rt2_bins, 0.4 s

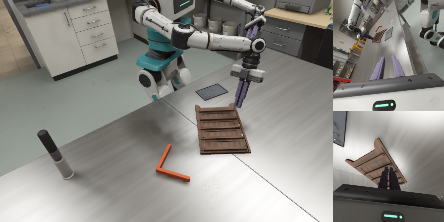R 587 -296 76, -2 -42 -91, 100 -9 2, 6. L 439 282 124, 10 -91 -41, -77 19 -61, 27. Base. Camera 798 -1084 703, -48 61 -64, 82 56 -8

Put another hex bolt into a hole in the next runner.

0 134 122 110 110 130 130 255 128 128 128 128 128 128 201 128 128 128
